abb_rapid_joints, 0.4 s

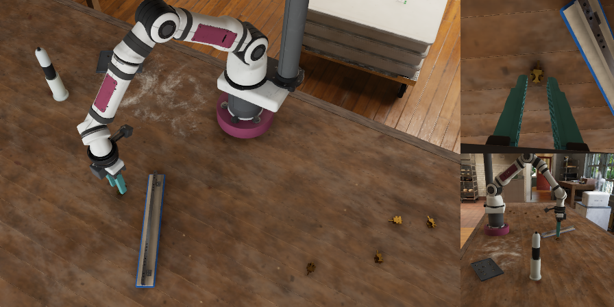R joints 23 44 97 -12 45 -25, 393 -170 800, 0 0 -100, 17 99 0, 25. Camera 763 382 1848, -48 -27 -84, -49 87 -1
MoveAbsJ [23.4,44.3,97.3,-11.7,44.7,-25.1], vmax, fine, tool0;
g_MoveTo 24.7;

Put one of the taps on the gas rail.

MoveAbsJ [23.5,45.9,97.4,-10.4,42.4,-24.7], vmax, fine, tool0;
